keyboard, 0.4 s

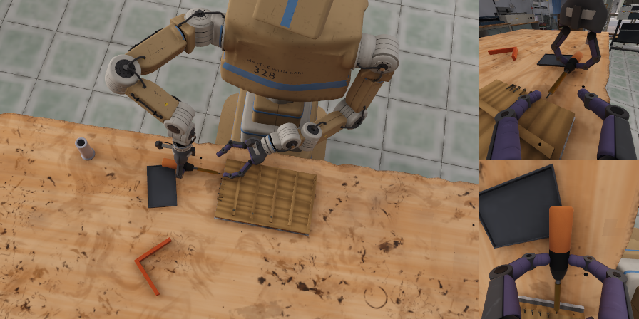R -150 1720 649, -4 99 -13, 19 13 97, 23, tips 0 -20 130, 0 20 130. L -14 1697 652, -89 36 -28, -30 0 95, 59, tips 0 38 146, 0 -37 147. Base. Camera 1742, 2 93 37, 100 -2 0

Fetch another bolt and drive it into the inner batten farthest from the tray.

R> a2 r7 x15 L> d13 r12 w4
